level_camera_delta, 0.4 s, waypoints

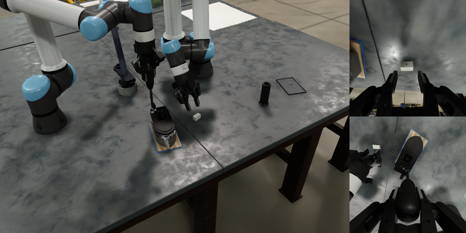R -136 598 1041, 0 100 -1, -72 -1 -70, 35. L 40 800 1099, 30 88 -37, 77 1 64, 45. Camera 865, -3 62 78, 100 5 0

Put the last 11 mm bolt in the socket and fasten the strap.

R500499500500500500465 L501514496500500500500
